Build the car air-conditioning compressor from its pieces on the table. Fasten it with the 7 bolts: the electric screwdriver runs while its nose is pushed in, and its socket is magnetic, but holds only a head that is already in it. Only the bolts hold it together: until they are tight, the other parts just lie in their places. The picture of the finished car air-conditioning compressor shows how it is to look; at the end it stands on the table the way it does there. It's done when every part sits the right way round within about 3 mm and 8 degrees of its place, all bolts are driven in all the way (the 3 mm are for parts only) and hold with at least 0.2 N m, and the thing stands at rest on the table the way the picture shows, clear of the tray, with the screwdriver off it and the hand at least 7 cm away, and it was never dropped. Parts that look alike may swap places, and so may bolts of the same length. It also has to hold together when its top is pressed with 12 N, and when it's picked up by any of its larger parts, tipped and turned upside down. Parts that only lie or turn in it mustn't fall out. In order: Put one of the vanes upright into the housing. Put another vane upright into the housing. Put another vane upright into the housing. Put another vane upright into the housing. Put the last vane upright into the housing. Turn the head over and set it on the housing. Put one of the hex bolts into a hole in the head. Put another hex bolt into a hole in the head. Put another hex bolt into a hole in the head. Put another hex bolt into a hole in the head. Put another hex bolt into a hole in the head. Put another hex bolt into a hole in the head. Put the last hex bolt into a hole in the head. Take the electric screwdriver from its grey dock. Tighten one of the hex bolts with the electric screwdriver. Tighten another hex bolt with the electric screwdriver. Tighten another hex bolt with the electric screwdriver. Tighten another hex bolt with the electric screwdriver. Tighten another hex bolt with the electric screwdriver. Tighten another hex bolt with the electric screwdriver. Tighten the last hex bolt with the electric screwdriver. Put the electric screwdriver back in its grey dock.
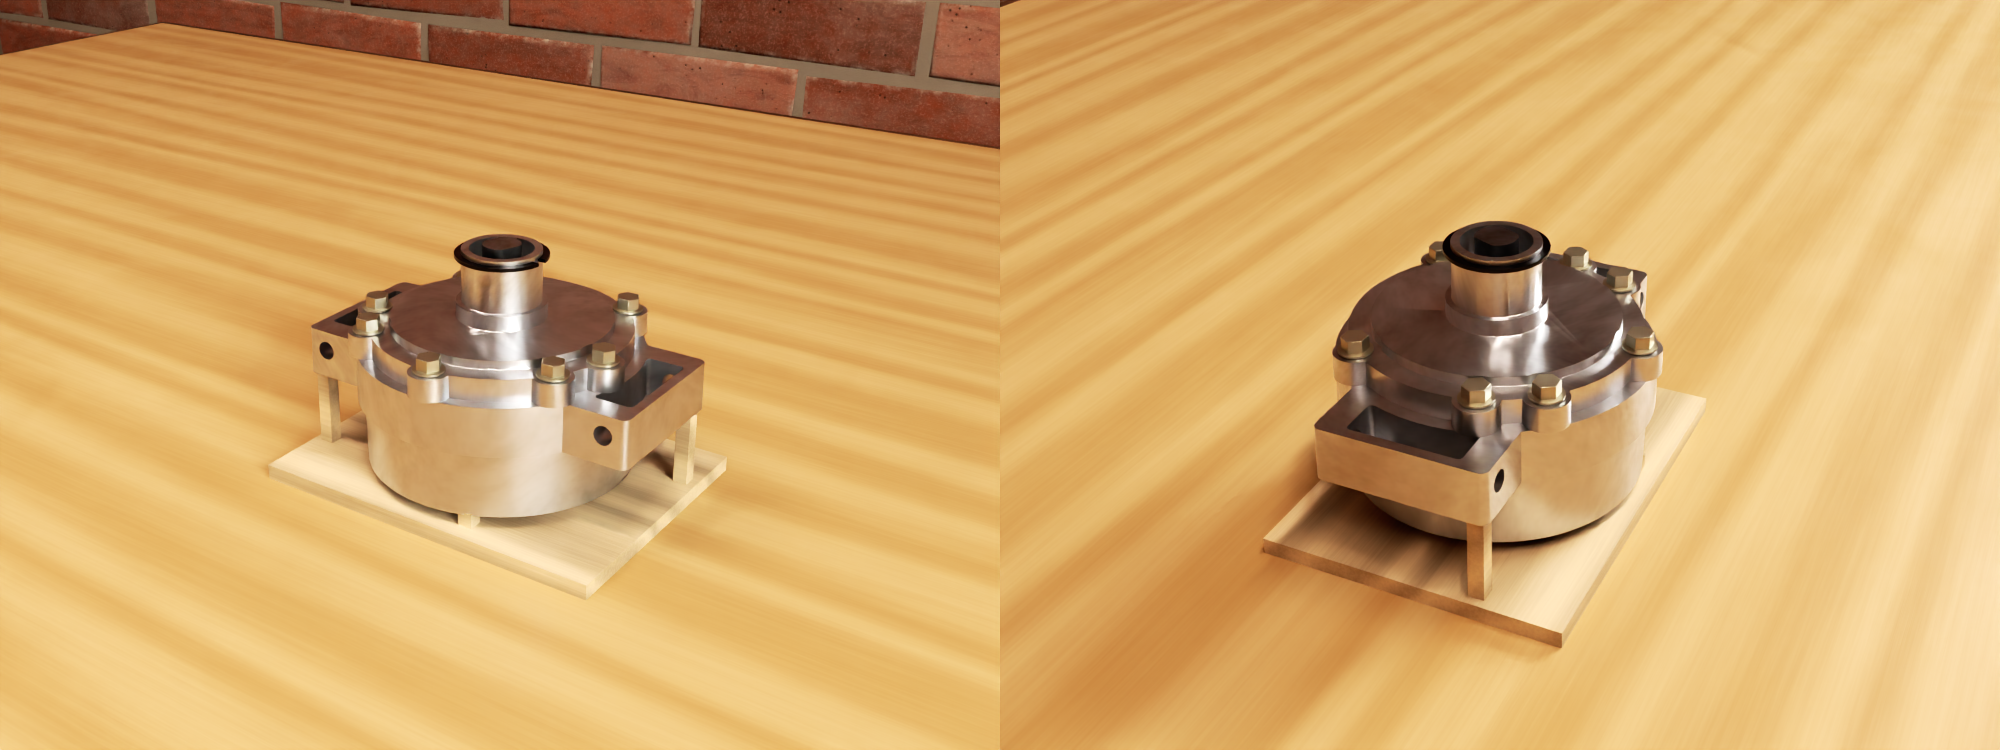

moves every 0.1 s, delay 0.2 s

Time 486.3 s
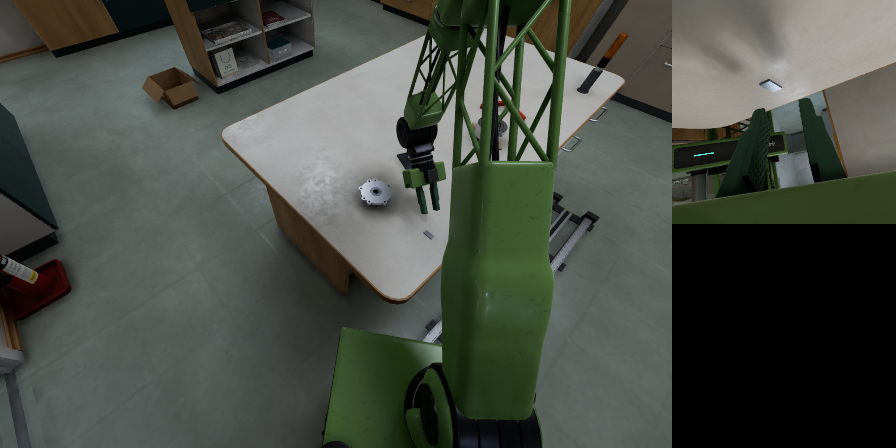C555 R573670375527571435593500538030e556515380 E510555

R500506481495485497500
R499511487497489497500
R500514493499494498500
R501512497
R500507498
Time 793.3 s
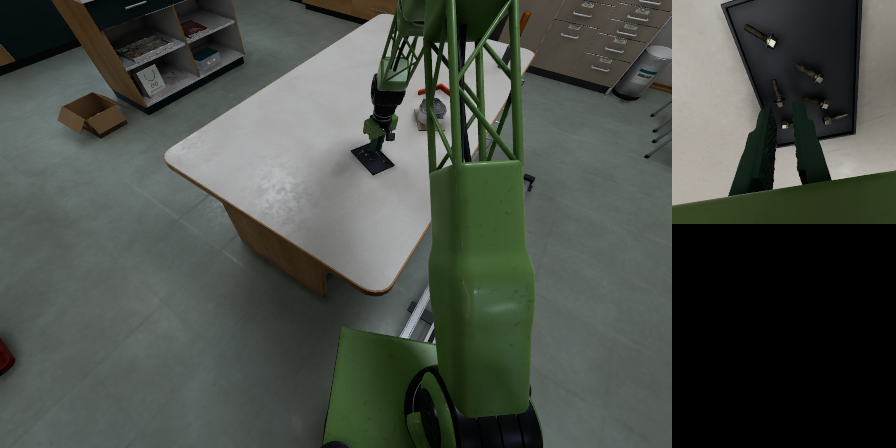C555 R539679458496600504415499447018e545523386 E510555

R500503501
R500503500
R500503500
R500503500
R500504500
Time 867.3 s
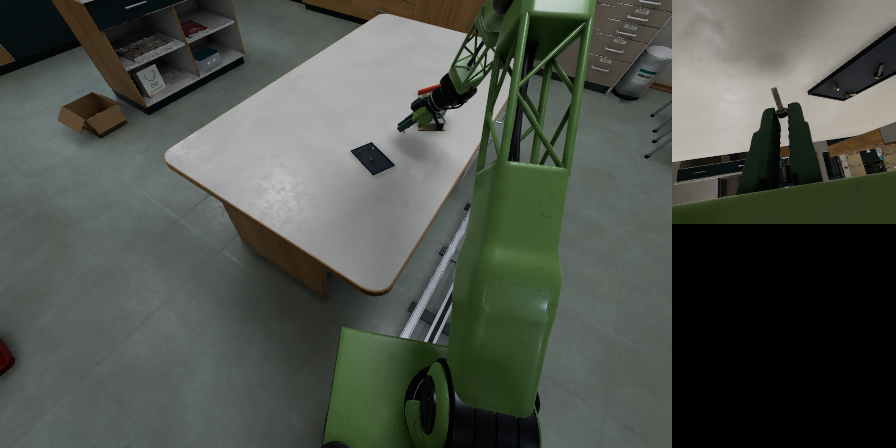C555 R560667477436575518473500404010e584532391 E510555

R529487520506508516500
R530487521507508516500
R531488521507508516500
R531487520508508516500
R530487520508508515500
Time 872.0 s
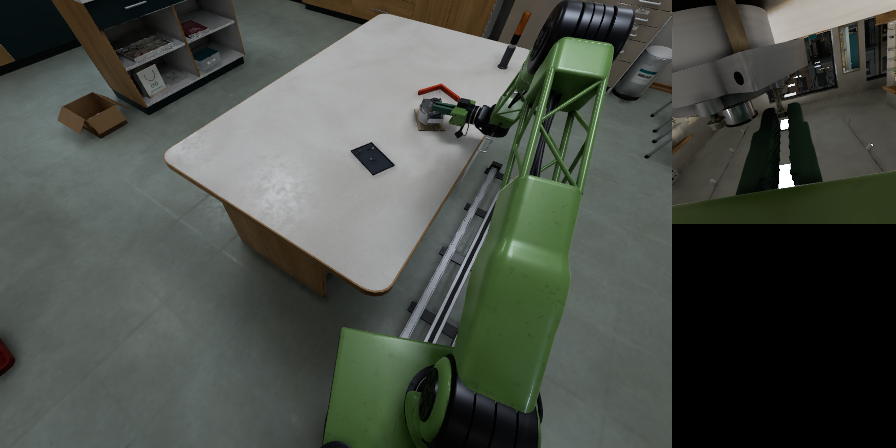C555 R593658502419513557443500418010e615561398 E510555

R500502500
R500502500
R500503500
R500504500
R501504500
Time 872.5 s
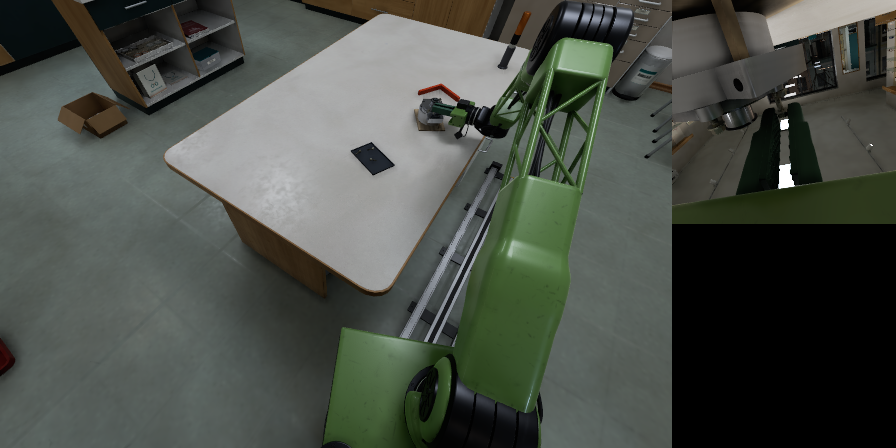C555 R593659502419513557443500418010e615561398 E510555

R501504501
R500504500
R499504500
R500503500
R501503500
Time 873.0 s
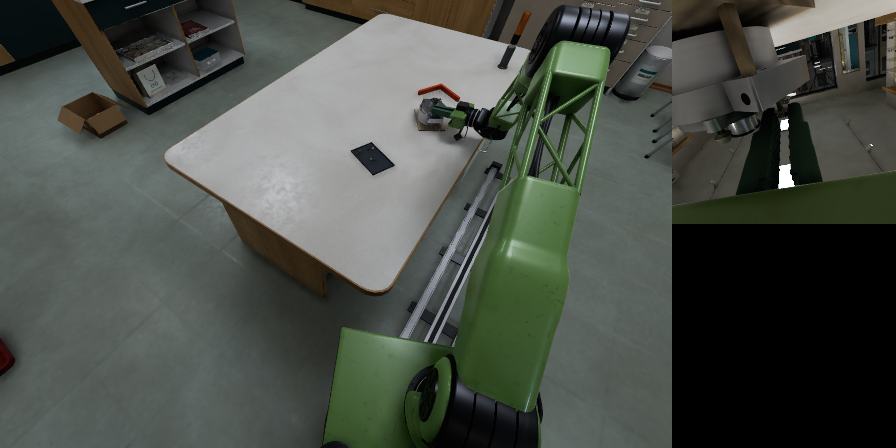C555 R593661502419513557443500418010e616563399 E510555

R500500500
hold
hold
hold
hold
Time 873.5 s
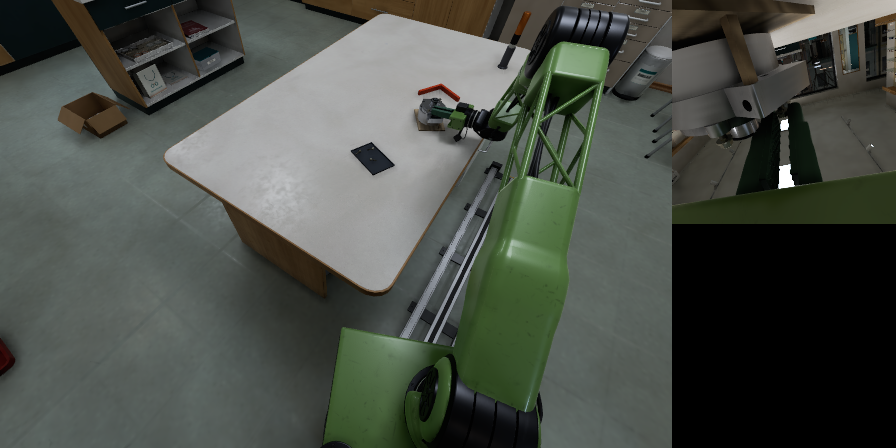C555 R593662501419513557443500418010e616563399 E510555

hold
hold
hold
hold
hold
hold
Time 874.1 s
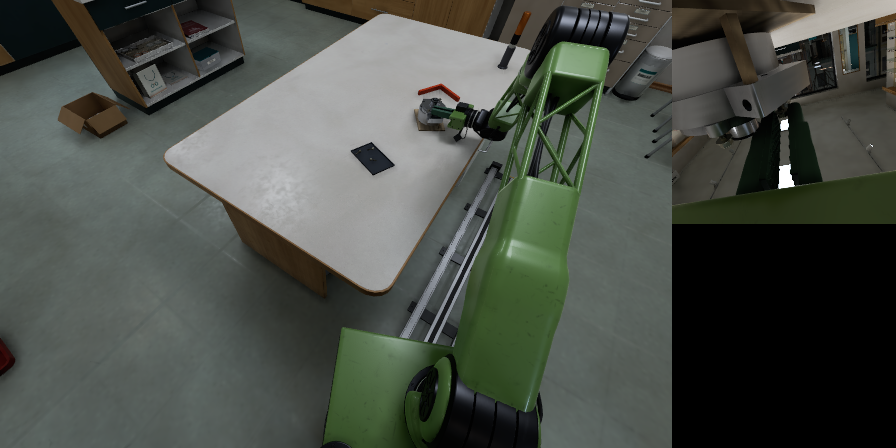C555 R593662501419513557443500418010e616563399 E510555

hold
hold
hold
hold
hold
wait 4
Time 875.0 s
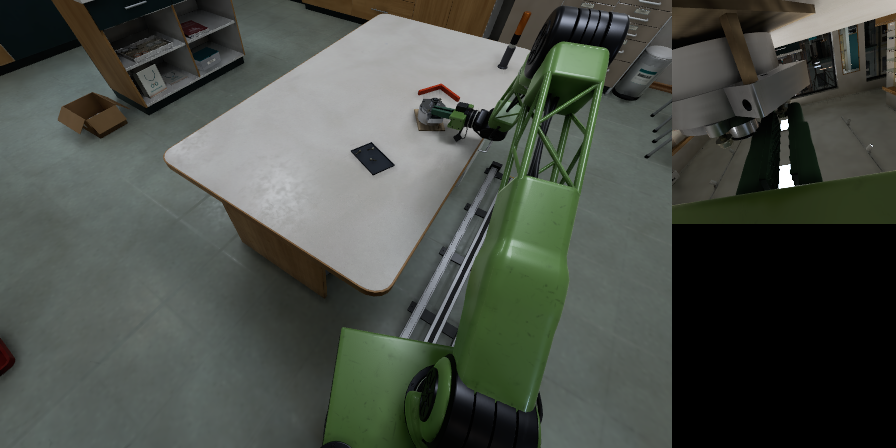C555 R593662501419513557443500418010e616563399 E510555

hold
hold
hold
hold
hold
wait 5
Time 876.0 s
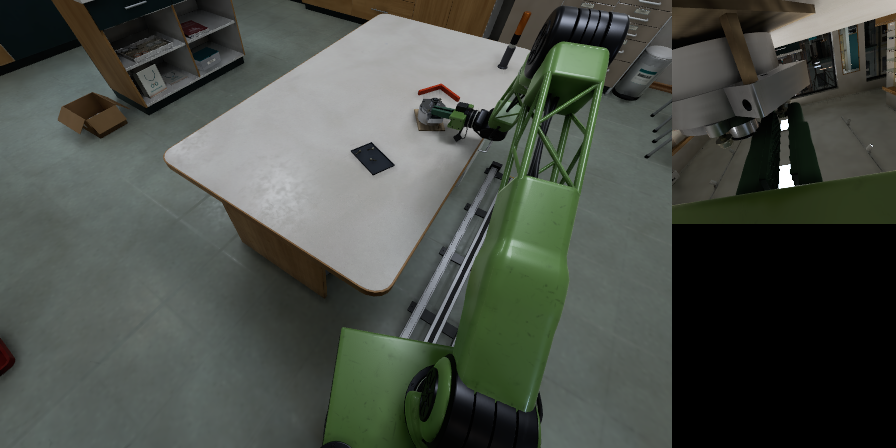C555 R593662501419513557443500418010e616563399 E510555

hold
hold
hold
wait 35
R500500500500500500514
R500500500500500500506
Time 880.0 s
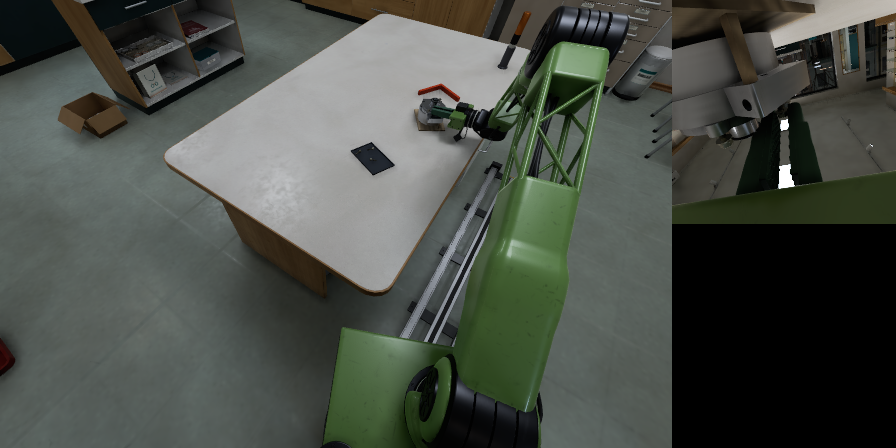C555 R593662501419513557443500418010e616563399 E510555

hold
hold
R500497500
R497489498499499499500
R493482494498499497500
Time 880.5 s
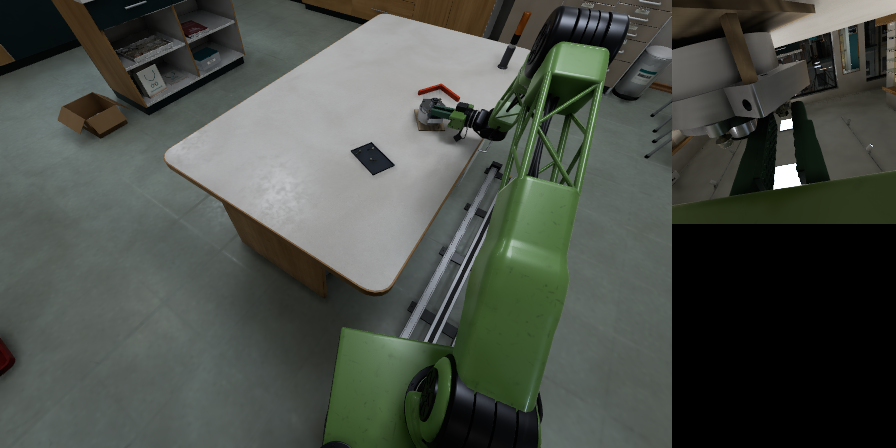C555 R593662501419513557443500418017e616563399 E510555

R484486484495498492500
R475495476492496487505
R470501472490495485500
R470505472490495484500
R471505472490494483500
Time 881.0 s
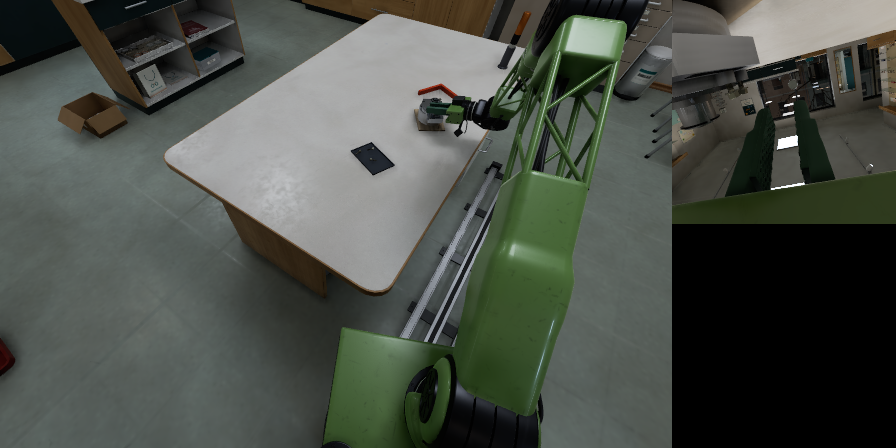C555 R585656494419528551446500416021e610550394 E510555

R472505473491494483500
R471508476491494483500
R471512478491494483500
R471514479491494483500
R472515479492494483500
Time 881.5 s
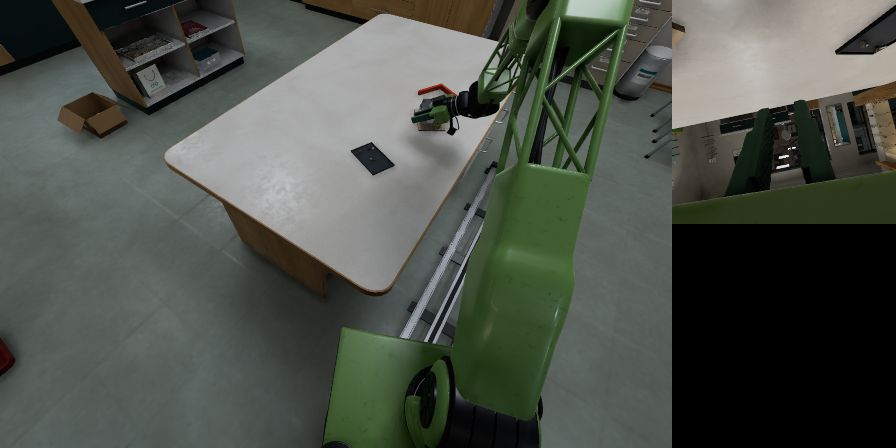C555 R569660480428559536455500411022e596533388 E510555

R472516479492494483500
R472515480493494483505
R473513480493494482500
R473512479493494482500
R473511478494495482500
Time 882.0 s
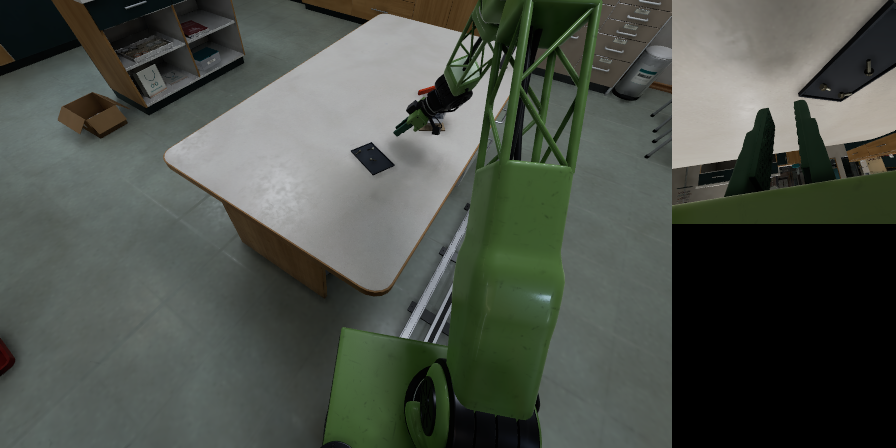C555 R554668469447582520465500406026e578525386 E510555

R474510476495495482500
R475507475495495482500
R476506475494495482500
R477505476495495483500
R481506479496495484500
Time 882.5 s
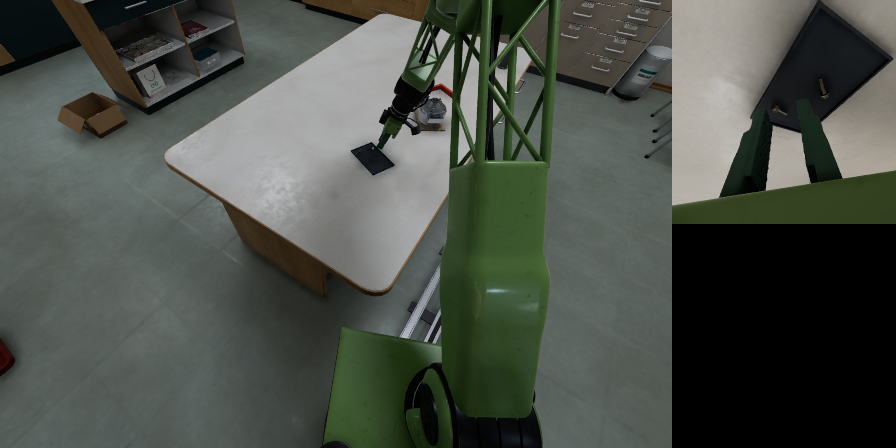C555 R540673456475597507474501403027e557519383 E510555

R487511485497497489500
R492515492498498494500
R497513497499499497500
R499507499
hold
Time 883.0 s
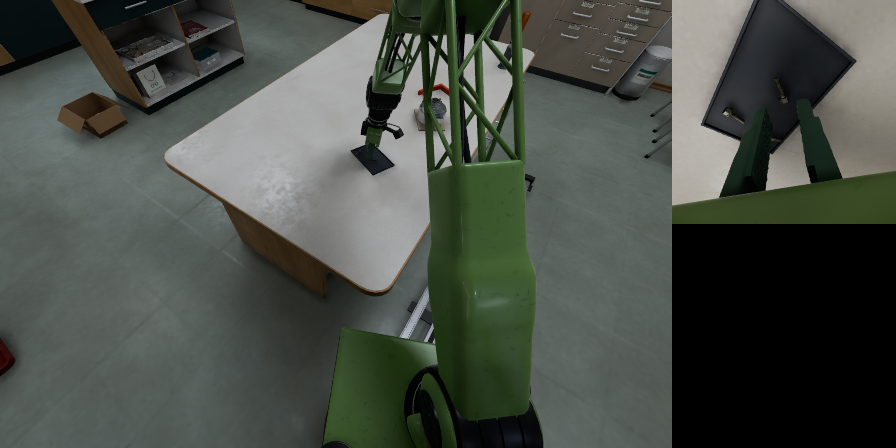C555 R532678448494600501481500402027e542519382 E510555

hold
hold
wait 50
R500501500500499500490
R500502499500497500500
R500503499500495500500
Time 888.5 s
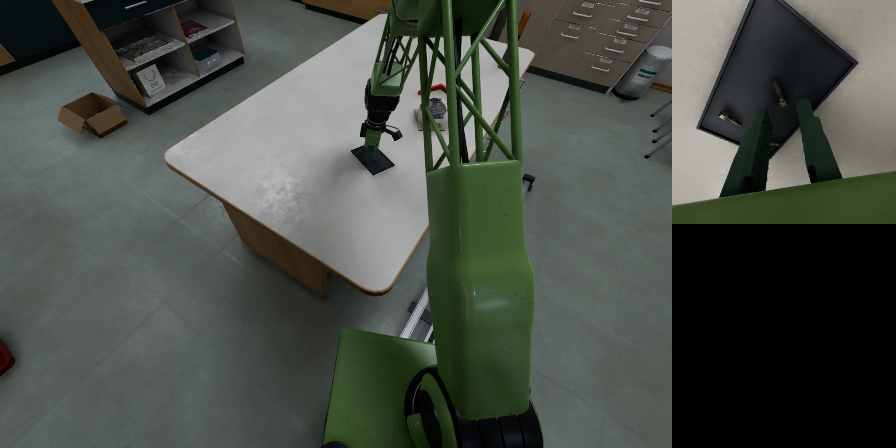C555 R532679448495600501481500402026e541520383 E510555

R500504499500494500500
R500504499500495500500
R500503500
R500503500
R500503500
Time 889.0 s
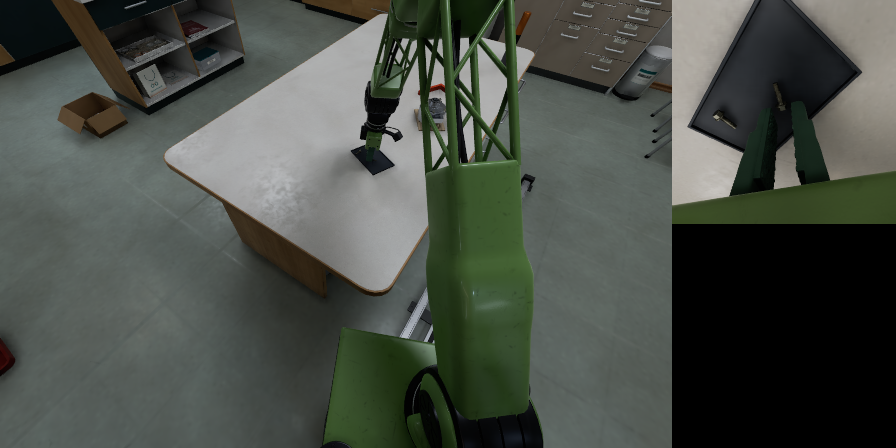C555 R532681448495600501489500401017e541521384 E510555

R501503500
R501503500
R500504500
R500504500
R500504501
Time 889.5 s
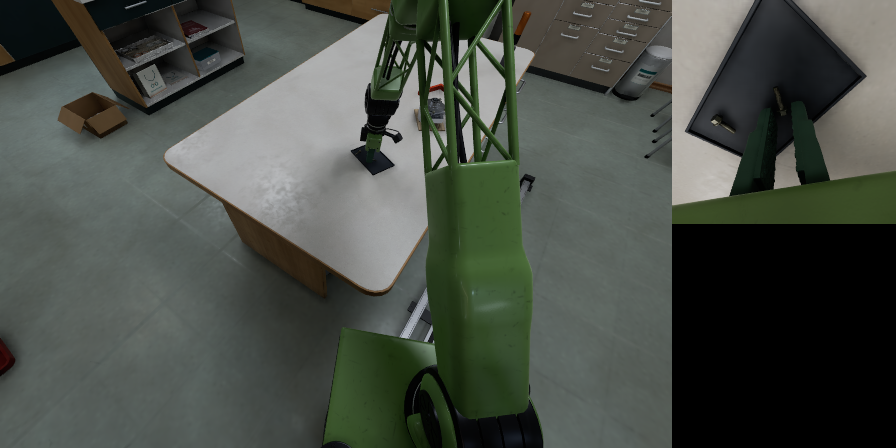C555 R532683448495600501489500401017e541522385 E510555

R500503501
R499503500
R499505500
R500500500
R499500500
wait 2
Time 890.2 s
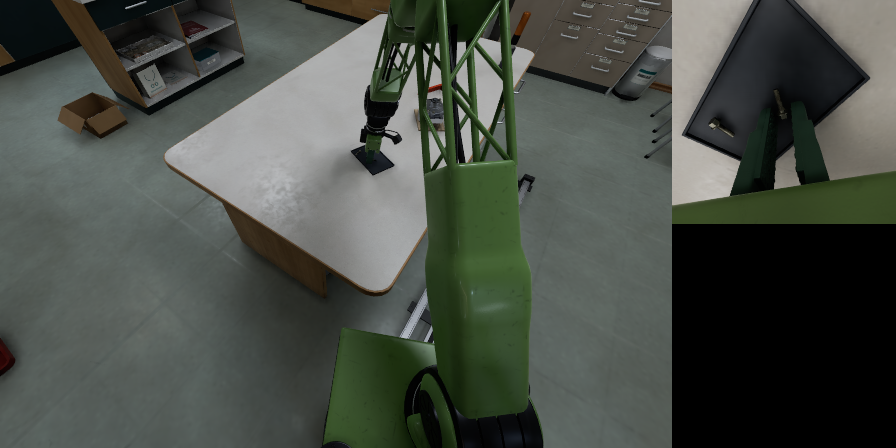C555 R532684448495600500489500401017e541523386 E510555

hold
hold
R500500500500500500497
R499501500
R499502500
hold
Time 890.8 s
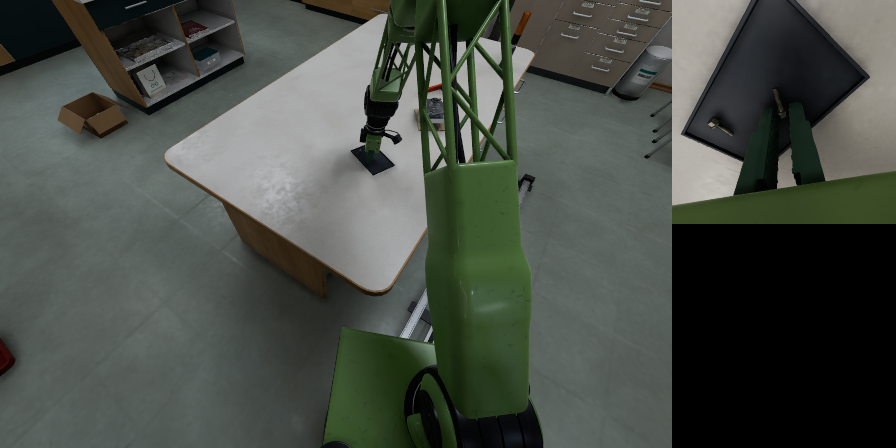C555 R532684448495600500489500401014e541523386 E510555

R500502500500500500487
hold
hold
hold
hold
